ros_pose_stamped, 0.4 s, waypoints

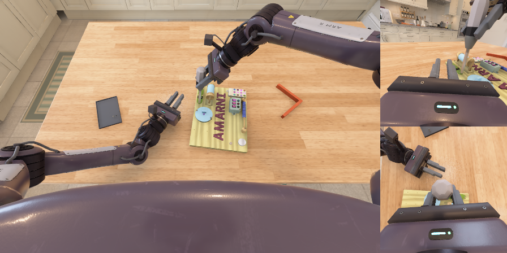R 568 -36 155, 0 60 -80, 100 0 0, 34. L 559 46 80, 86 -50 1, -50 -86 0, 17. Base. Head 0 62. Camera 121 0 643, 46 0 -89, 0 -100 0
right_pose: {position: {x: 0.5685, y: -0.0355, z: 0.1548}, orientation: {x: -0.670, y: -0.670, z: -0.225, w: 0.225}}
right_gripper: {position: 0.0342}
left_pose: {position: {x: 0.5589, y: 0.0462, z: 0.0795}, orientation: {x: 0.681, y: -0.183, z: 0.685, w: 0.185}}
left_gripper: {position: 0.0165}
base: {forward: 0.0000, left: 0.0000, turn_left: 0.000}
head: {pan: -0.001, tilt: 1.082}

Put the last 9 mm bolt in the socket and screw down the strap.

right_pose: {position: {x: 0.5677, y: -0.0365, z: 0.1523}, orientation: {x: -0.670, y: -0.670, z: -0.225, w: 0.228}}
right_gripper: {position: 0.0000}
left_pose: {position: {x: 0.5544, y: 0.0432, z: 0.0796}, orientation: {x: 0.690, y: -0.188, z: 0.675, w: 0.182}}
base: {forward: 0.0000, left: 0.0001, turn_left: 0.000}
head: {pan: 0.000, tilt: 1.080}
